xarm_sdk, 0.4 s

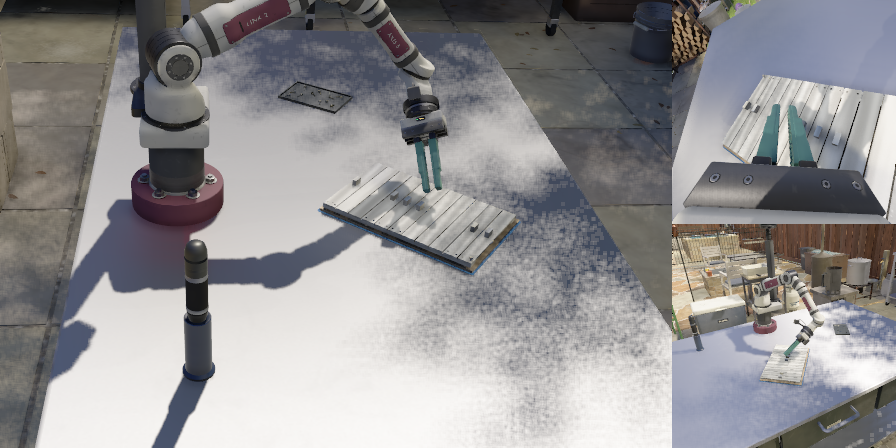R 466 -67 77, 3 -83 -55, -88 24 -40, 11. Camera 69 -1439 925, 13 82 -56, 99 -12 7
arm.set_servo_cartesian([466.5, -66.8, 76.6, -144.1, -46.8, -132.9])
arm.set_gripper_position(117)

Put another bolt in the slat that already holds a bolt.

arm.set_servo_cartesian([436.0, 23.8, 75.0, -135.3, -30.0, -149.4])
